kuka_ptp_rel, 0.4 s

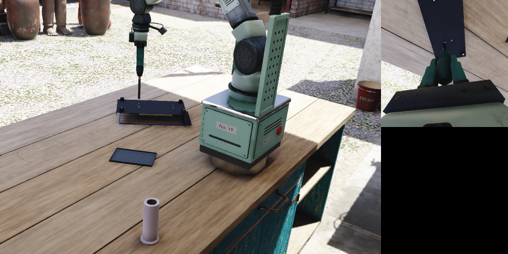R joints 17 38 23 95 -18 51 -28, 514 -45 1004, 0 0 -100, -65 76 0, 30. Camera -594 1245 1478, 50 -77 -40, -82 -57 8

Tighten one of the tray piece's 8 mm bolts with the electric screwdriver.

PTP_REL {A1 0.37, A2 0.31, A3 0.00, A4 -0.43, A5 0.31, A6 0.05, A7 -0.16}
GRIP(0.0)
